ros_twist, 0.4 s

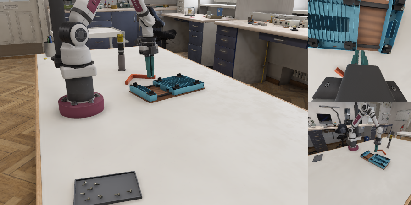R 345 142 824, 2 -10 -99, -98 -22 0, 6. Camera -106 -1009 1186, 35 86 -38, 93 -38 0

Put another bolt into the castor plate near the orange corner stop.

twist: {linear: {x: 0.061, y: 0.017, z: -0.009}, angular: {x: 0.00, y: 0.00, z: 0.00}}
gripper: {position: 0.004}
